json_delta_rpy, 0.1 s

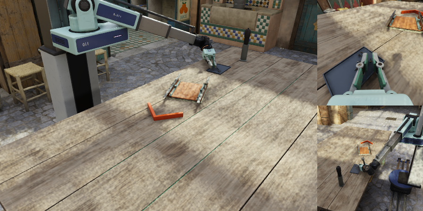R 499 576 31, 72 -61 -34, -64 -76 0, 12. Base. Camera 1292 -750 610, -60 63 -50, 73 68 0

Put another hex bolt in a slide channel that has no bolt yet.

{"arm": {"position": {"x": 0.0, "y": 0.0, "z": -2.3}}}
